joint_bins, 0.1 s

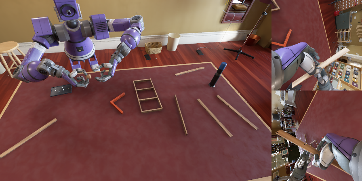R joints 88 39 -42 108 81 -55 123, 569 7 266, 3 100 5, 65 1 -76, 7, tips 18 31 107, 18 62 108, 6 45 63, -10 43 56. L joints -36 127 66 103 143 -22 88, 588 48 286, 5 -100 5, -65 1 76, 27, tips 15 -25 124, 24 -68 125, 7 -68 125, -10 -40 66. Torso joints 324. Base. Camera 1217 9 789, -62 28 -73, 39 92 2

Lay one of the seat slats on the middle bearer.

128 128 128 128 128 128 128 0 128 128 128 128 128 128 128 128 128 128 128 128 129 133 126 129 127 135 132 74 128 128 128 128 128 128 128 128 128 128 128 128 128 128 128 128
